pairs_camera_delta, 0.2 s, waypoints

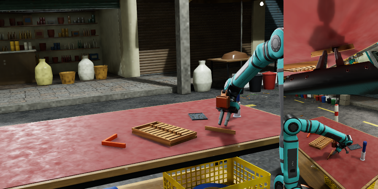R 438 154 1726, -34 88 -31, 78 8 -63, 24. Base. Camera 532, -5 -98 -19

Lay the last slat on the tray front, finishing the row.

position x=+3 y=+4 z=+4 rotation rx=-12.2 ry=-1.2 rz=+9.7 | base forward=+0 left=-1 turn_left=+0.0
